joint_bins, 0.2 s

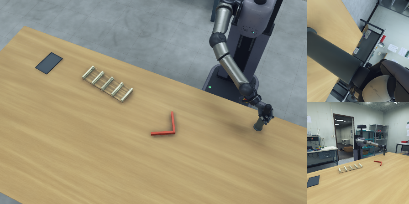R joints 90 -2 69 58 -25 -13 -133, 611 251 118, 78 41 -47, -49 87 -7, 0, tips 13 39 100, 20 41 104, 4 31 98, -9 33 67. Torso joints 698. Base. Camera 1543 65 1552, -48 -23 -85, -42 91 -1

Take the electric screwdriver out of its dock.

134 126 123 128 128 129 133 0 128 127 129 128 128 128 128 128 128 128 128 128 128 128 128 128
